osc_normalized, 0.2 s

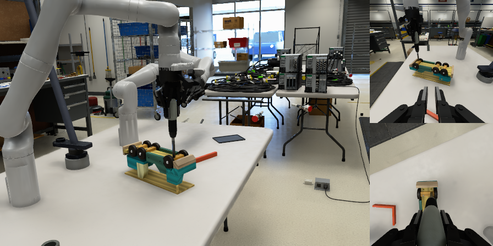R 508 -74 286, -1 0 -100, -38 -93 0, 35. L 409 290 261, 0 -92 -39, -100 0 0, 14. Camera 990 -1062 509, -39 89 -24, 92 39 -4

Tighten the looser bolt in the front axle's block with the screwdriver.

[0.002, -0.004, -0.008, 0.000, 0.000, 0.000, 0.40, 0.000, 0.000, 0.000, 0.000, 0.000, 0.000, 0.67]
